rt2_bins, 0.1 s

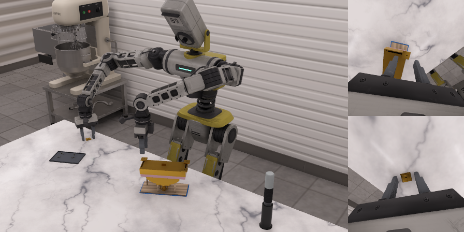R 371 -450 12, 0 0 -100, 89 -46 0, 44. L 497 74 174, 1 0 -100, -87 -50 -1, 42. Base. Camera 1642 1181 1031, -71 -58 -41, -63 78 -2

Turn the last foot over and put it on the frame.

0 128 128 128 128 127 128 255 128 128 128 128 128 128 158 128 128 128
